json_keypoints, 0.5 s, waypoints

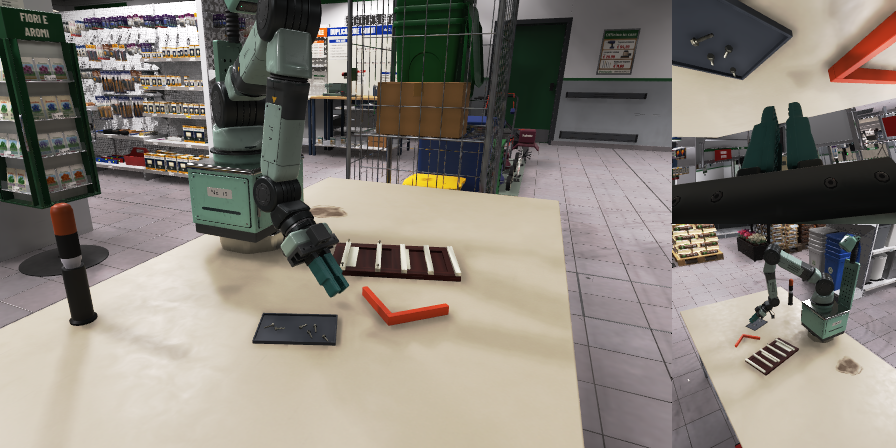R 399 -310 81, 70 -25 -67, 33 94 0, 12. Camera 700 -980 450, -39 86 -32, 91 41 0
{"arm": {"points": [315.4, -280.1, 161.2, 393.9, -325.2, 80.9, 404.6, -295.1, 80.8]}}

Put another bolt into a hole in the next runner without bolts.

{"arm": {"points": [324.1, -313.6, 132.5, 389.9, -380.0, 55.6, 408.5, -354.0, 55.7]}}
